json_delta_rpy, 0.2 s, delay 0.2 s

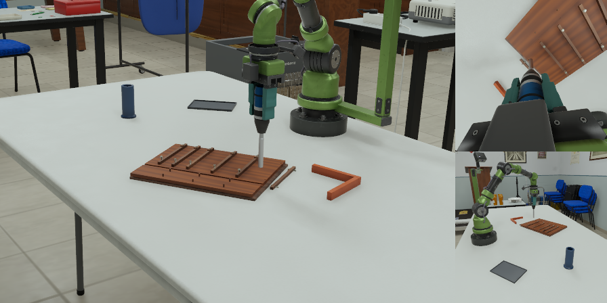R 423 255 180, 0 1 -100, -1 -100 -1, 37. Camera 1341 1396 598, -55 -76 -33, -81 58 2

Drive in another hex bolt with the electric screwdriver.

{"arm": {"position": {"x": 8.2, "y": -11.3, "z": 0.3}, "rotation": {"roll": 0.0, "pitch": 0.0, "yaw": -7.4}, "grip": 0.00}}
